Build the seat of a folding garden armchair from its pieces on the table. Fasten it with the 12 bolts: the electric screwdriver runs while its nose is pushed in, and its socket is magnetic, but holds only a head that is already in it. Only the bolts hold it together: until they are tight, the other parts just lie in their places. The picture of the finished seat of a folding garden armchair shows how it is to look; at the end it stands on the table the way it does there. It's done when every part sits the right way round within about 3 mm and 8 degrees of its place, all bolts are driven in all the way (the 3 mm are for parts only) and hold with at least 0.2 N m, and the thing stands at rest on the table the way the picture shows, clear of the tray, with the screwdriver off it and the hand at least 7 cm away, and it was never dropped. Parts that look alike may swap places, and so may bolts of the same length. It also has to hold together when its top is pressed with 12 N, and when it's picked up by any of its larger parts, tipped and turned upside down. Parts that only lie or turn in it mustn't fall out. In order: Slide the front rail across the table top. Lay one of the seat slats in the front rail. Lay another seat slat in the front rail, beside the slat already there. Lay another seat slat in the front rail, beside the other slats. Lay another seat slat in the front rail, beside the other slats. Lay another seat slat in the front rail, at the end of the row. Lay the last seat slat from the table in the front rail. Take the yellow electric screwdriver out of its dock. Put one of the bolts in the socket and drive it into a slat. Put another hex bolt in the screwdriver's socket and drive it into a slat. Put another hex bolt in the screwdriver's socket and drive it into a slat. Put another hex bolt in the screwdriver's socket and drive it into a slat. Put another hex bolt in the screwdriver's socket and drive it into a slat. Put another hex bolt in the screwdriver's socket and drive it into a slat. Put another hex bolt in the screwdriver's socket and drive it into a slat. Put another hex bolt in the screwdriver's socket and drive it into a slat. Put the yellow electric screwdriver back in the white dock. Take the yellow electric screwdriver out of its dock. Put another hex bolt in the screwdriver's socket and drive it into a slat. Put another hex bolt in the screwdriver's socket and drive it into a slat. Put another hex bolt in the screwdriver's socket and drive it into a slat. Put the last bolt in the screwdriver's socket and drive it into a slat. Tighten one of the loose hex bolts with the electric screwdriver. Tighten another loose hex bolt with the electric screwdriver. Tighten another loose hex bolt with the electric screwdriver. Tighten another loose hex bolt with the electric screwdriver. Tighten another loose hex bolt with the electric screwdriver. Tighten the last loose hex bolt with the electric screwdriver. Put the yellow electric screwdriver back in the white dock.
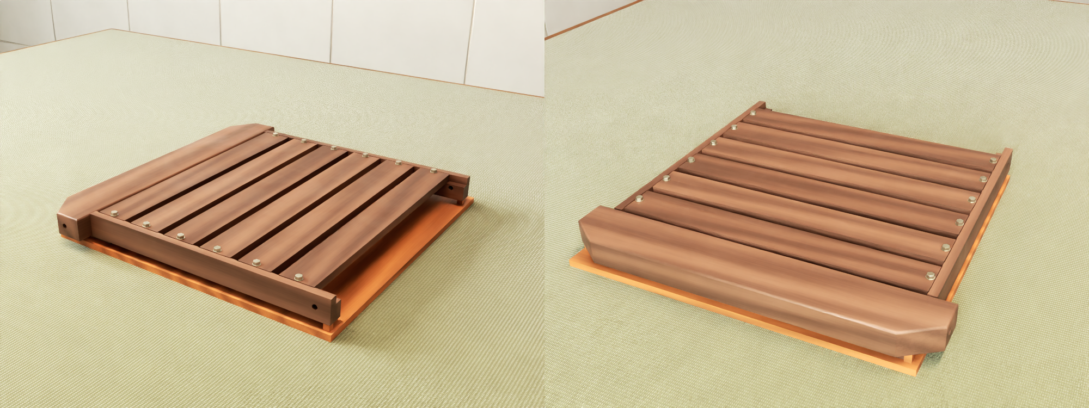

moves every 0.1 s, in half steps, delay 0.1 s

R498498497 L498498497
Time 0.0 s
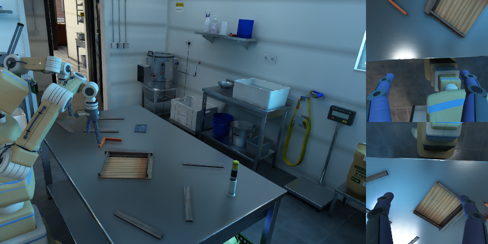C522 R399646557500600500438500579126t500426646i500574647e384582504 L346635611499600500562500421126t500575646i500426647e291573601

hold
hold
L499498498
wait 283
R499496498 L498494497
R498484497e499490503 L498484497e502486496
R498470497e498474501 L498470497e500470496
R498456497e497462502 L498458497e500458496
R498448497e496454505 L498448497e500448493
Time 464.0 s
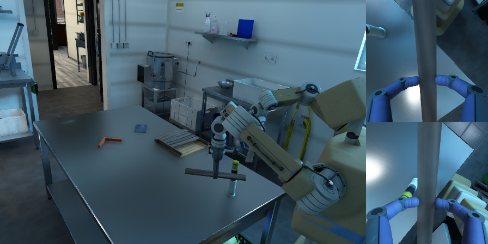C522 R601658562499600499594501465026t500478630i500520629e659575563 L547659504501600500491500400025t500522630i500480630e558576454

B491429512
B491430512
B491434511
B492437511
B492440511
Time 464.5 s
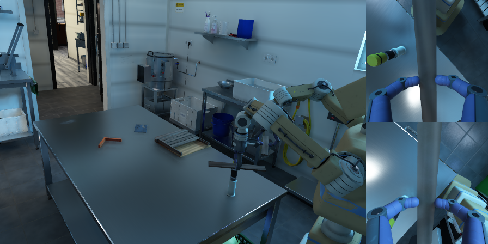C522 R628658586499600499595501470026t500478630i500520629e683575587 L577659526501600500495500400025t500522630i500480630e586576473

B492443510
B493448509
B494453508
B494457507
B495463506
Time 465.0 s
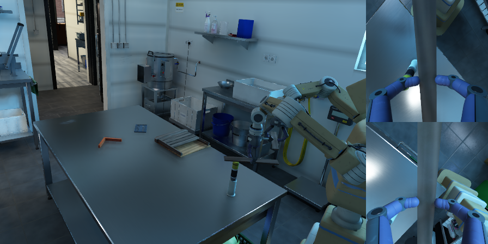C522 R646658603499600499596501473026t500478630i500520629e701575606 L597659541501600500499500400025t500522630i500480630e608576489

Ri500486494 B496469506
B496475505
B497480503
B498485502
B499492501
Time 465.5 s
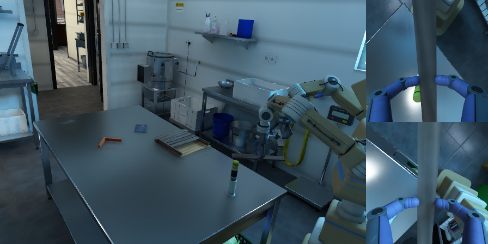C522 R655658613499600499597501475025t500478630i500520630e710575617 L607659550501600500501500400025t500522630i500480630e620576498

hold
hold
hold
hold
hold
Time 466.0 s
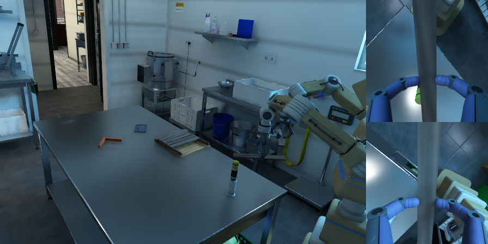C522 R656658614499600499597501475025t500478630i500520630e712575618 L609659551501600500501500400025t500522630i500480630e621576499

hold
hold
hold
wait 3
B500499502
B500495506
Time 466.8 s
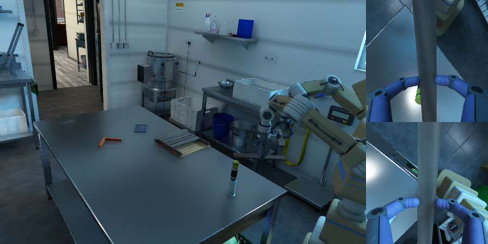C522 R656658614499600499597501475025t500478630i500520630e711575618 L609659551501600500501500400025t500522630i500480630e621576499

B501490513
B501484521
B502479528
B502473534
B503469541
